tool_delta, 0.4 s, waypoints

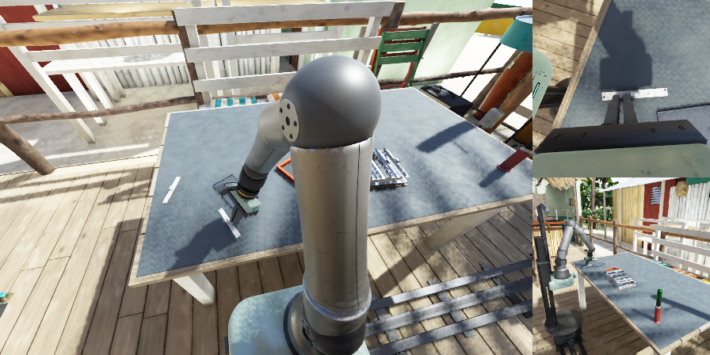R -106 590 339, -37 89 -27, -60 0 80, 6. Base. Camera 629, 0 74 67, 100 0 0

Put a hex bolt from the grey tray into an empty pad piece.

R496499509500502502500
